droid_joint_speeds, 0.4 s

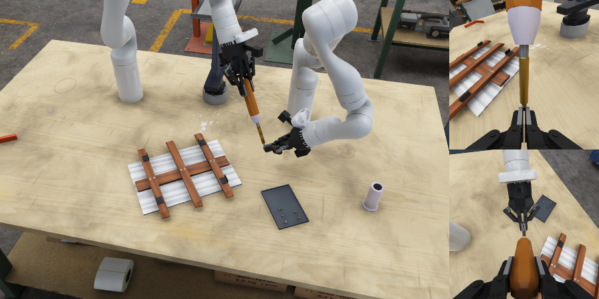R joints 81 15 3 109 26 31 -31, 235 155 250, 33 39 -86, 89 -43 14, 30. L joints -4 48 34 129 -56 74 -157, 309 257 80, -15 -74 -65, -92 35 -19, 2. Camera 1254 307 1014, -69 -15 -71, -21 98 0

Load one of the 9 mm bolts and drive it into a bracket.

[-0.01, 0.04, 0.01, 0.00, 0.01, -0.04, -0.01, 1.00, 0.00, 0.00, 0.00, 0.00, 0.00, 0.00, 0.00, 1.00]
